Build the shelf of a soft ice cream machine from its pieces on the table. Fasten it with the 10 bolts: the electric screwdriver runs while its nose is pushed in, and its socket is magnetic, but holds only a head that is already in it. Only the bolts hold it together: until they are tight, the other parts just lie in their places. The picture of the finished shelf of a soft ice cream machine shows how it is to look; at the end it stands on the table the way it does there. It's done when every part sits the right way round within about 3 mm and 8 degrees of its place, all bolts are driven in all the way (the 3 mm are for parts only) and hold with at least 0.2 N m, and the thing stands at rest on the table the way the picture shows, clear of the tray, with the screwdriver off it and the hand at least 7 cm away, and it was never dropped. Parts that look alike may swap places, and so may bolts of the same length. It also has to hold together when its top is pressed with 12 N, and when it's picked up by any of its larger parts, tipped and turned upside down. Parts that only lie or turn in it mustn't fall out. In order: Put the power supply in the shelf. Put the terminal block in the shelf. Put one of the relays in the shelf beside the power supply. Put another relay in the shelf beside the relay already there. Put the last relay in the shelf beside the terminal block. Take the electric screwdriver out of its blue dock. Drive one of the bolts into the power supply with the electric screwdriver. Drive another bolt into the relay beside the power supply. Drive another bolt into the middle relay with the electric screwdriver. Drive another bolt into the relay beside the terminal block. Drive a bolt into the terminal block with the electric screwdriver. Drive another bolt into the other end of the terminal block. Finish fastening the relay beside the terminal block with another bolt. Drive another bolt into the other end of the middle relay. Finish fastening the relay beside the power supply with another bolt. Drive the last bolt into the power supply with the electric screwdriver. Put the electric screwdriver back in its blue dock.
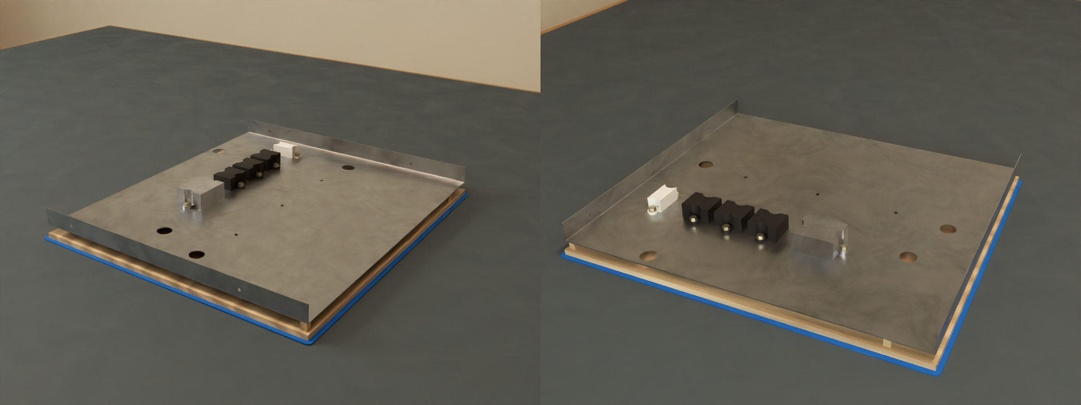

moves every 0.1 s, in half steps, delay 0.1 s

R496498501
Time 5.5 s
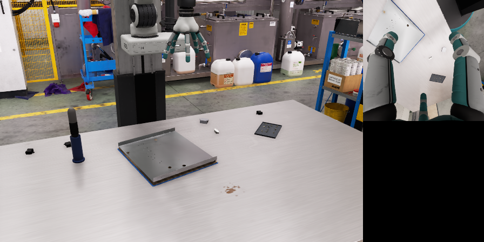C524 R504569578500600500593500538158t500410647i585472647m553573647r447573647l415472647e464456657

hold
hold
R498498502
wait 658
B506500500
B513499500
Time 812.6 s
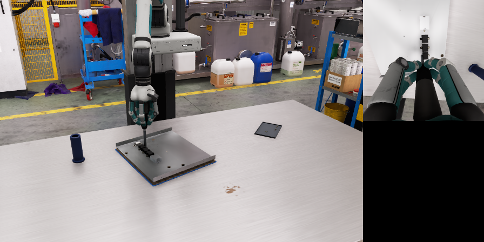C524 R463629542499599490407503537023t500479647i518491646m514512646r493517645l481498645e465487611

hold
hold
hold
hold
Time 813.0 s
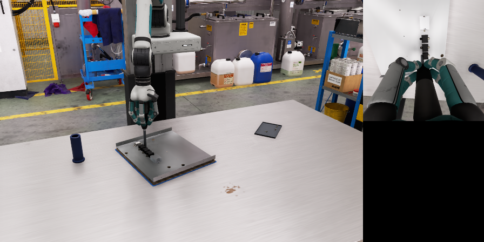C524 R463629542499599490407503537023t500479647i518491646m514512646r492517645l481498645e465487611

Rt500516491i480510487m484484487r508482489l520501489
Rt500526484i467514475m476474474r516471477l533505477
R499526506t500533476i459517462m471467461r521464465l542507465
R499520506i459517462r521464465l542507465
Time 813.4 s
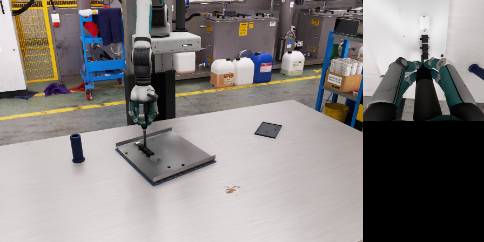C524 R463629542499599490407503537022t500480646i517491646m514512646r493517645l481499645e465487611

R497514505t500533475
R497504507r520464465l541506465
R499496506
R499484508i459517461
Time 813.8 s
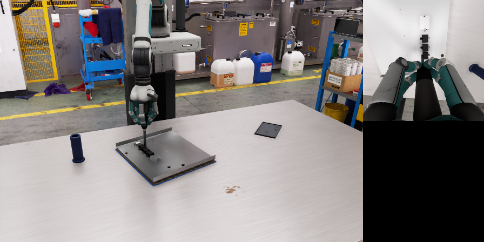C524 R463628542500599490407503537021t500480646i517490646m514511646r494517644l482499644e465486612

R499474508
R499462506i459518461m470468461r519464465
R498458502
R498466500l541505465
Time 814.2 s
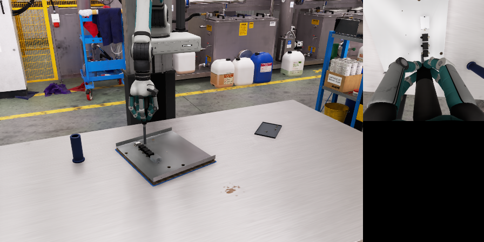C524 R463623543499600490407503537021t500480646i517490646m515511646r495517644l482500644e465483614

R498478498
R500488500
hold
hold
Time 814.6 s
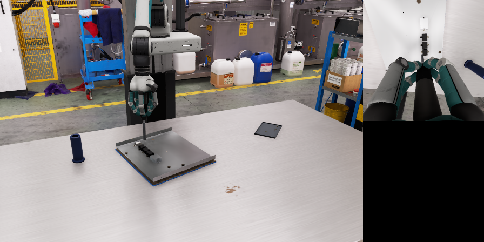C524 R463619542499600491407503537021t500480646i517490646m515511646r495517644l482500644e465481616

hold
hold
hold
Rt500533476
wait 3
Rl541504465
hold
Rr518463465
hold
Ri459519461m469469461
hold
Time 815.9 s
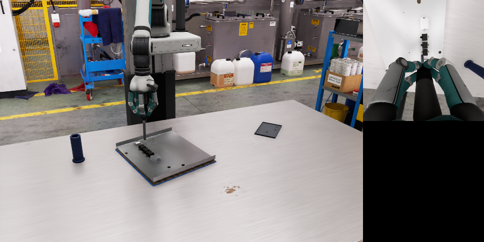C524 R463619542499600491407503537021t500480646i517490646m514511646r494517645l482499644e465481616

hold
Rm470468461r519464464
hold
hold
hold
hold
hold
Ri459518461
hold
hold
hold
hold
hold
hold
Rl541505465
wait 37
Rm471468461
hold
hold
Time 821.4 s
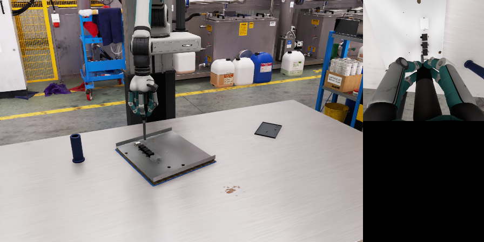C524 R463619542499600491407503537021t500480646i517490646m514511646r494517645l482499645e465481616

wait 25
Rr519464463
hold
hold
Rm470468461
hold
R493498497
R486500492
R479504485
R474508480498500498500
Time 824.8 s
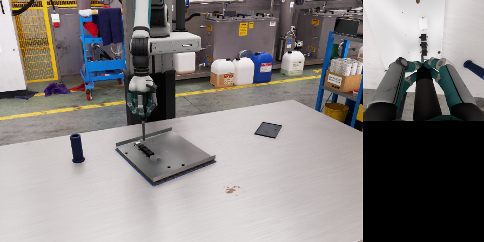C524 R461620541499600491407503537021t500480646i517490646m514511646r494517645l482499645e464482615

R476514482
R481520487
R491522495
R498518500
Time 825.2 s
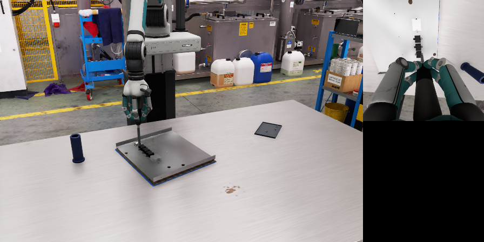C524 R457623537500600490407504537021t500480646i517490646m514511646r494517645l482499645e462486612

R501512504
R501510506
R501508506
R501506504
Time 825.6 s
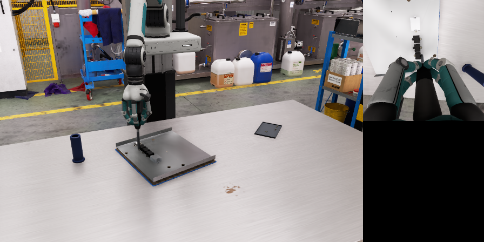C524 R457627537500599490407504537021t500480646i517490646m514511646r494517645l482499645e462488611

R501510504
R501512504
R501512504
Rr519463463
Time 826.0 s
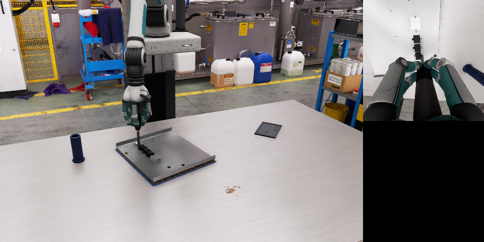C524 R457628538500599490407504537021t500480646i517490646m514511646r494517644l482499644e462488610

hold
R500504502l541503465
R498496502
R496486503i461523462m466472462r514462465l541497467
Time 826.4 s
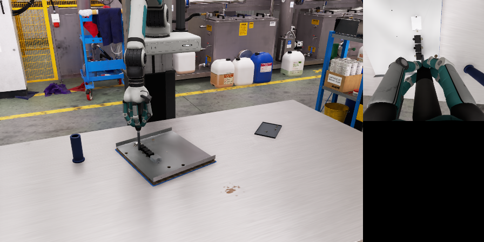C524 R457628538500600490407504536022t500480646i516487646m517508645r498518644l482503644e462489610

R496474503m465473462r512461465l541496467
R496458501i462524461r512461465l541495467
R498450502i462524461
R501460504m465473462l542495466
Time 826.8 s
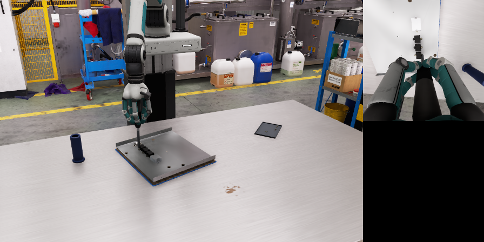C524 R457622538500599490407504537022t500480646i516487646m517509645r498518644l482502644e462484613

R502474502i462524461
Rt501533476i462525461r512461465
Rt501533476l542494466
Rt501533476l543494465
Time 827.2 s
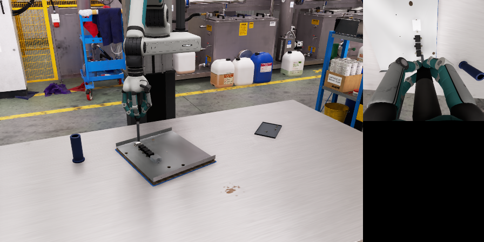C524 R457618538500599490407504537022t500480646i516488646m516509646r497518644l482502644e462483615

Rt501533476r514461464l543496465
Rt501533475m469470462r517462463l544500463
Rt501534475i461520462m471469462r520463463l544503463
Rm473468463l544505463
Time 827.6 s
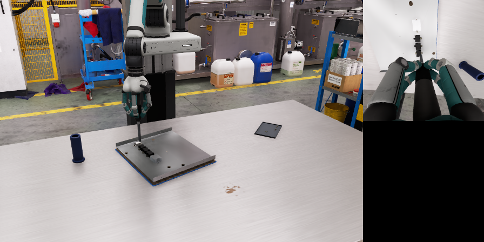C524 R457619538500599490407504537021t500479646i517492646m510512646r490515645l480496645e462483615

Rm474468463l544506462
Ri462518463r522464462
Rm474468463l544506462
Ri461518463r522464462
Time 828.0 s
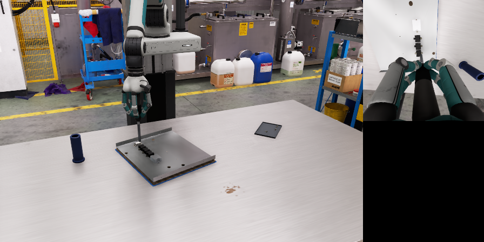C524 R457619538500599490407504537021t500479646i517492646m511512646r490515645l480496645e462483615

Rl544506462
hold
R509492505
R522484508500496500500i461518462m474468463l544506462
